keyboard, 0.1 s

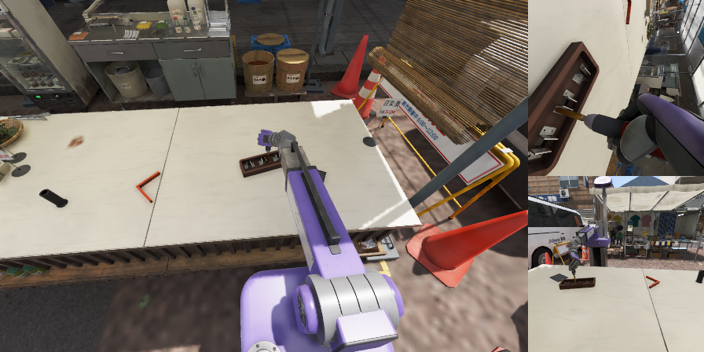R 23 745 757, 22 68 70, -97 10 21, 1, tips 16 40 119, 21 59 122, 4 52 119, -12 54 120, -27 56 107. Base. Head -5 54. Camera 1653, 0 81 59, 100 0 0

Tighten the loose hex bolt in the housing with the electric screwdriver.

> f1 x1
